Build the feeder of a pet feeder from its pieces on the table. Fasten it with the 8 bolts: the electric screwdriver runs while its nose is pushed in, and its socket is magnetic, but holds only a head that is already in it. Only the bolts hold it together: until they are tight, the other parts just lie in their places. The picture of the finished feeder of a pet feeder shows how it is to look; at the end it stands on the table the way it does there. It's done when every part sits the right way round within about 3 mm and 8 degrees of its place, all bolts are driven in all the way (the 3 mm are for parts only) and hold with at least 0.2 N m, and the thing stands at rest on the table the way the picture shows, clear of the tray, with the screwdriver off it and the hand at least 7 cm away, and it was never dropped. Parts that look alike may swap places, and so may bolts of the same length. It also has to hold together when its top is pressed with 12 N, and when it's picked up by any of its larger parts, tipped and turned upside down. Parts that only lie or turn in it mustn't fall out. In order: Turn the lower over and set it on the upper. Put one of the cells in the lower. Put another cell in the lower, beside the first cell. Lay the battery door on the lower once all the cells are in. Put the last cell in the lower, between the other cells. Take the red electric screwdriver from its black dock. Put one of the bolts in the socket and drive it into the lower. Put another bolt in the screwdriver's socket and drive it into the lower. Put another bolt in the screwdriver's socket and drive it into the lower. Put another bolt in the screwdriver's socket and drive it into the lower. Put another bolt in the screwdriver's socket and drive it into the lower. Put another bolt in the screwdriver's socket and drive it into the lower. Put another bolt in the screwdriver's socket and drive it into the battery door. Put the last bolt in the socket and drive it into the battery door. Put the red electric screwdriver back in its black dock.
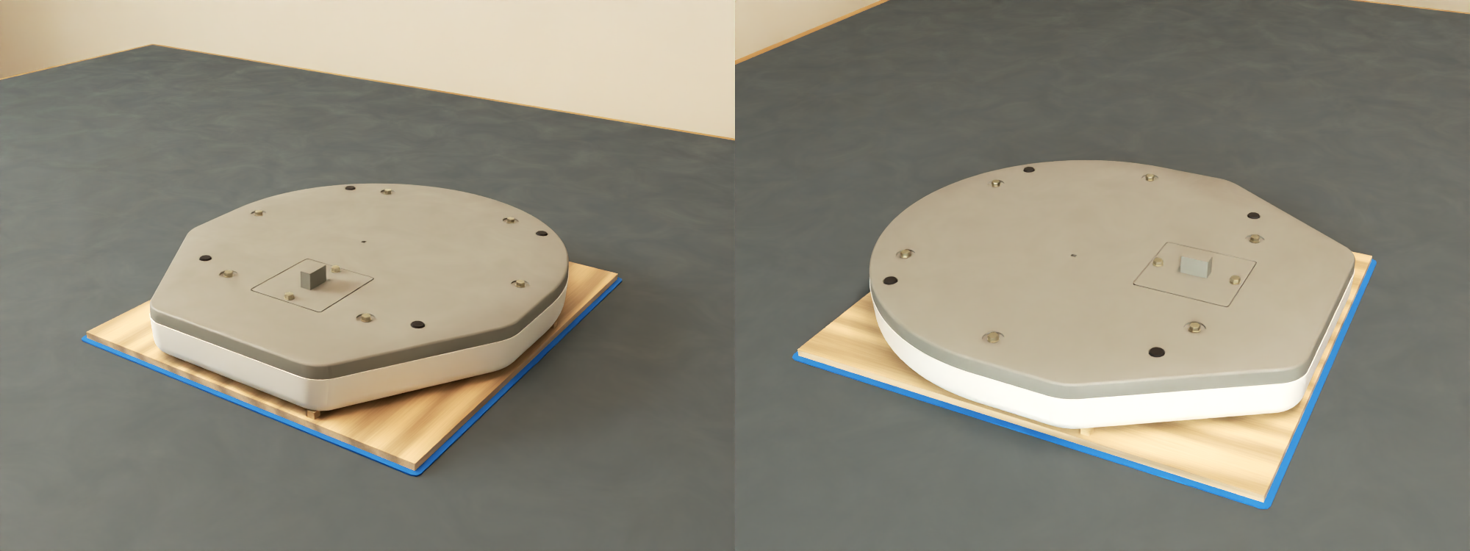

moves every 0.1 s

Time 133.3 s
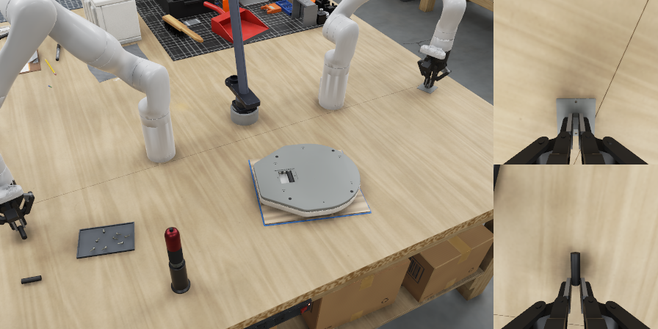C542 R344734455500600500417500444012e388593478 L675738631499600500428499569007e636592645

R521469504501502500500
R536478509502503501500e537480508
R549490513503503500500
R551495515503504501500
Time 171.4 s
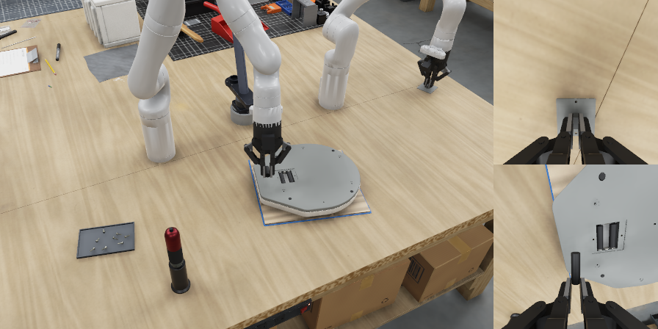C542 R516715485503597474600498504012e467574519 L675738631499600500428499569007e636592645

R542503521498489502500
R534513516498492501500
R523520510499494501500
R511520505
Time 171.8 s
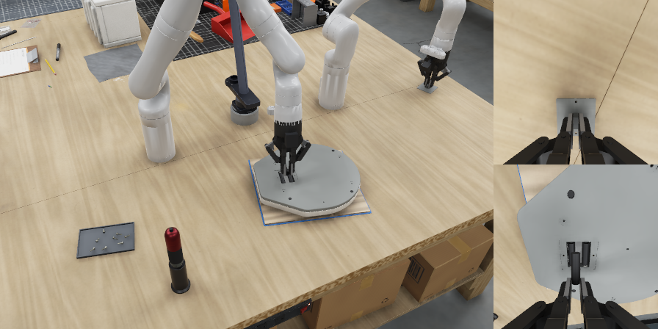C542 R529720491503596472599501515012e479580521 L675738631499600500428499569007e636592645

R503513501
hold
hold
hold
hold
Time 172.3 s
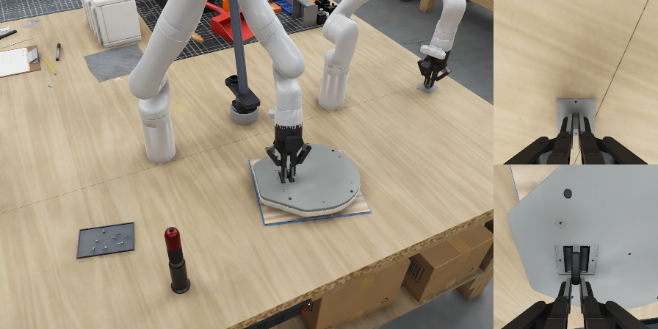C542 R529723491504596473599501515012e482581521 L675738631499600500428499569007e636592645

R500500500
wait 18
R500502500
R500505500
R500508501
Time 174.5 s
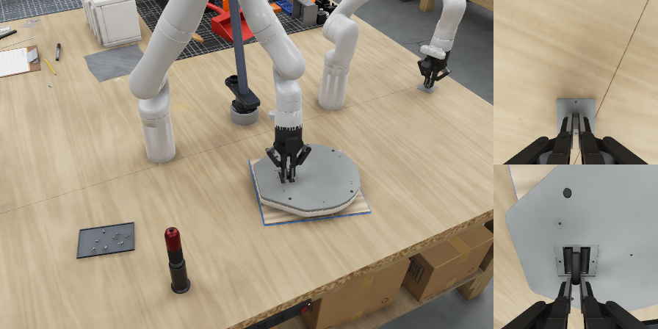C542 R529724491503596473599501515012e483582521 L675738631499600500428499569007e636592645

R501509502
R501509502e508504504
R500507501
R500504501
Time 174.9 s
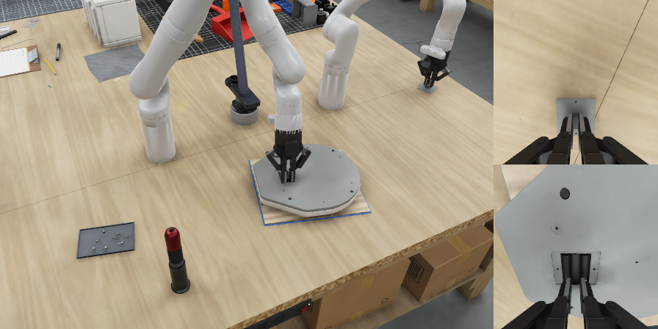C542 R529728492504596473599501515012e486583522 L675738631499600500428499569007e636592645

hold
hold
hold
hold
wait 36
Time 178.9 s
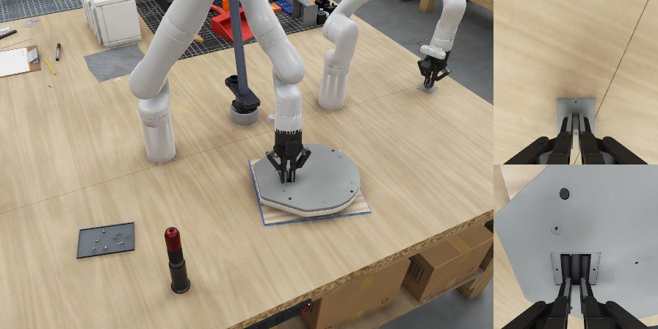C542 R529728492504596473599501515012e486583522 L675738631499600500428499569007e636592645

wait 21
R500500500500500500514
R500500500500500500506
hold
hold
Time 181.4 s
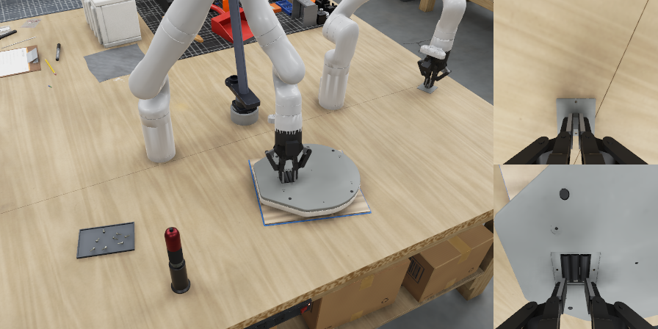C542 R529728492504596473599501515017e486583522 L675738631499600500428499569007e636592645

hold
hold
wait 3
R500495500
R499490500500500500504
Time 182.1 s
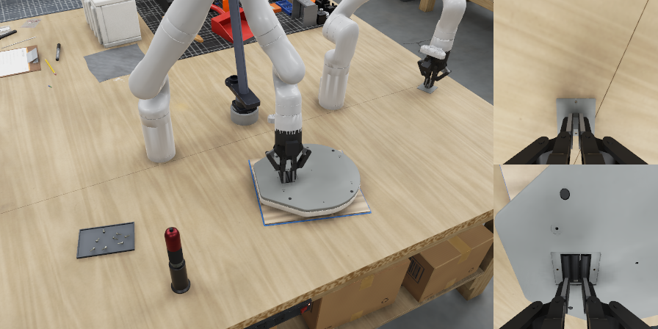C542 R529727492503596473599501515018e486583522 L675738631499600500428499569007e636592645

R496483496499502501500
R490480489496505504510
R485483480493509506500
R479490475491512507506
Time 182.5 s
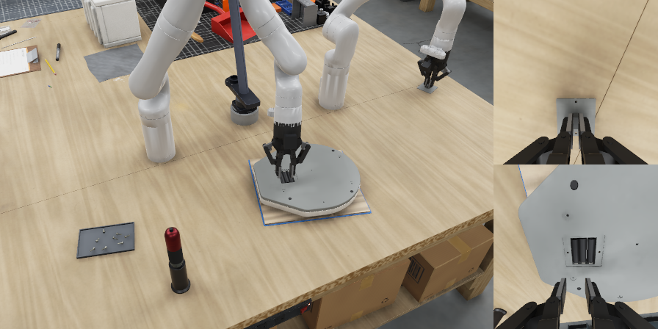C542 R525720487497595468600506508028e482581523 L675738631499600500428499569007e636592645

R476495470490513508500
R476495470489512508507e516509512
R474496469488512508500
R475494470487512507506
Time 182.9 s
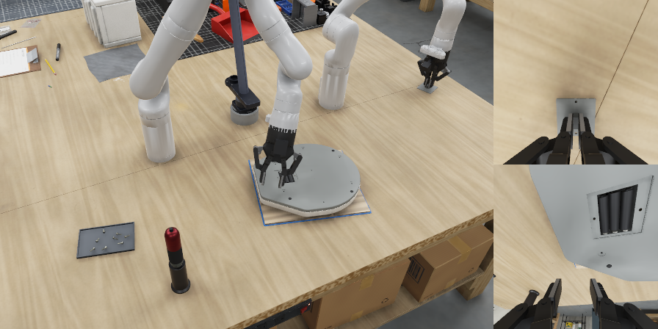C542 R515717475481588456598516488042e487583527 L675738631499600500428499569007e636592645

R474495469487512507500
R475495470486512507506
R474495470486511507500
R475494470486511506507
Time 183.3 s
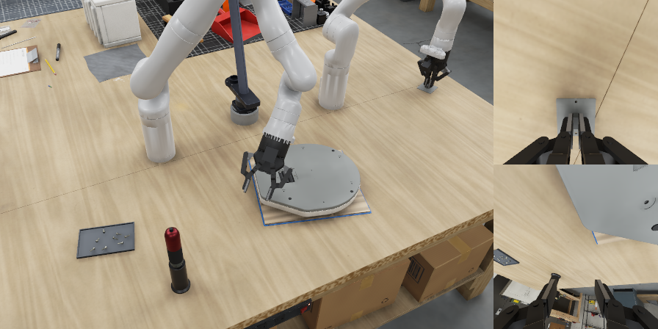C542 R504715462464576445592521468055e495589529 L675738631499600500428499569007e636592645

R474494469486511506500
R474495470485510506500e526524507
R474495470485509506500
R474495471485509506500
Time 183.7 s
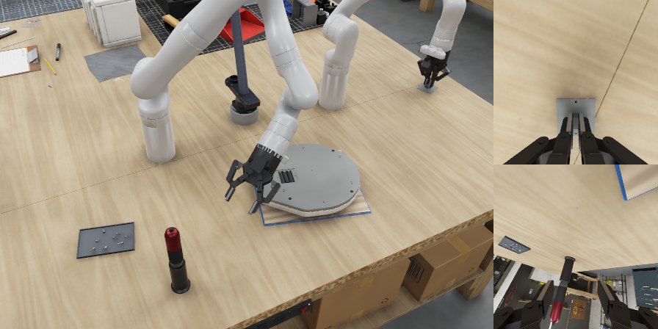C542 R493713450449560438584520450062e505598531 L675738631499600500428499569007e636592645

R475495471484509505500
R476496471484508505500
R476495471484507505500e527537502
R475494471483507505500
